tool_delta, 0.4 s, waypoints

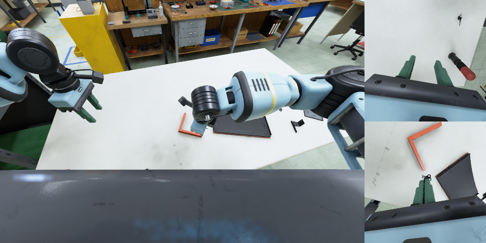R 82 439 274, 11 96 27, 41 -29 86, 1. L -309 339 264, 1 100 0, 0 0 -100, 47. Base. Head 0 56. Camera 1361, 0 83 56, 100 0 0

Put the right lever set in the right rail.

R488500511509489547499 L500500500
